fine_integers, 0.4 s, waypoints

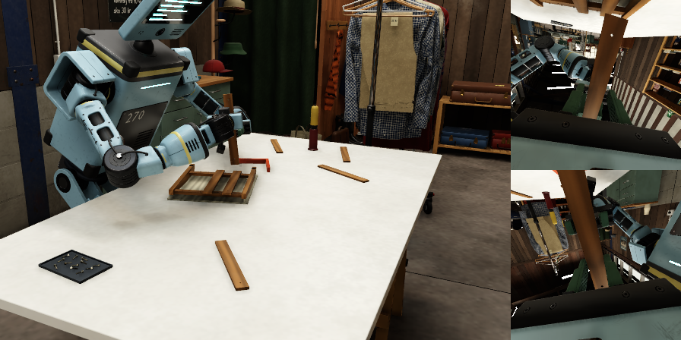R 435 48 1013, -34 94 0, -93 -34 -11, 29. L 432 71 949, 34 -94 1, 93 34 11, 42. Base. Camera 1223 -1441 1328, -40 87 -29, 91 42 2
43473,4787,101277,-14938,9255,13843,2919,43242,7119,94853,10045,12830,-8655,4211,0,0,0

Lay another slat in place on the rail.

43461,4793,101311,-14937,9249,13839,23,43406,6867,94849,10047,12856,-8639,4210,26,27,0
